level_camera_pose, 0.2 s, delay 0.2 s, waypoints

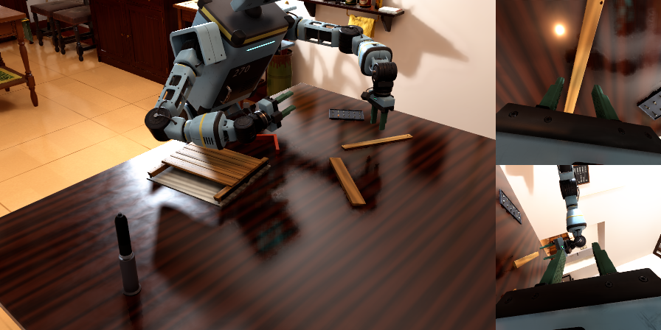R 147 693 1650, 76 -25 59, -20 -97 -15, 48. L 496 835 1761, 0 100 0, -32 0 95, 51. Base. Camera 920, 0 50 87, 100 0 0
R537673662576475559480403485048 L624709690500600500468500595051 B500500500

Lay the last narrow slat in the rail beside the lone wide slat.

L624710690500600500469500595051
